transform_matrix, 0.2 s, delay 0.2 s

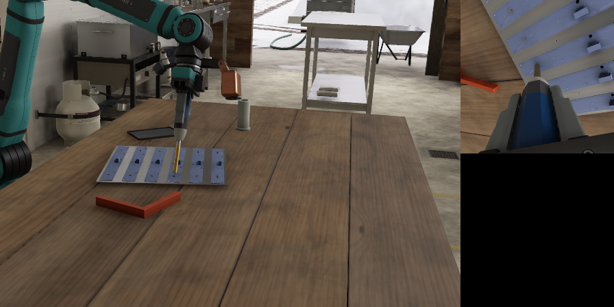R 653 -444 137, -10 -39 -91, 23 88 -40, 31. Base. Camera 713 -1942 502, 4 96 -29, 100 -3 3
matrix: -0.967 0.235 -0.101 0.653 0.255 0.884 -0.391 -0.444 -0.002 -0.404 -0.915 0.137; gripper: 0.031
base: 0.000 0.000 0.000

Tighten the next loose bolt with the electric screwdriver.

matrix: -0.967 0.247 -0.068 0.667 0.256 0.926 -0.277 -0.461 -0.006 -0.285 -0.958 0.157; gripper: 0.000
base: 0.000 0.000 0.001
